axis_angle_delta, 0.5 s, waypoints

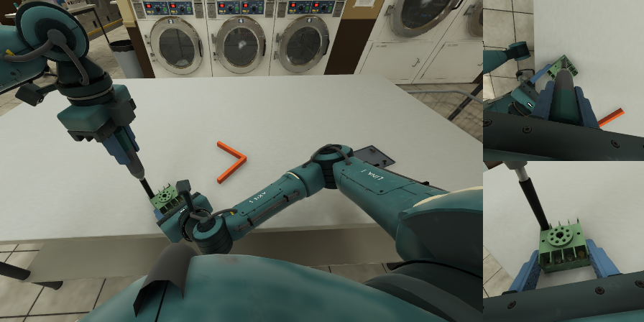R 408 78 20, 77 44 -45, 50 -87 0, 65. L 441 118 191, -1 0 -100, 92 -38 -1, 28. Base. Head -17 46. Camera 106 -24 452, 66 -21 -72, -30 -95 0

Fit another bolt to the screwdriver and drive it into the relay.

right position: 0.0 0.0 -0.4; rotation: -0.24 0.97 0.06 0.5; gripper: 5.5
left position: 0.0 0.0 -0.7; rotation: -0.68 0.73 0.00 0.8; gripper: 0.0
base: 0.0 0.0 0.0
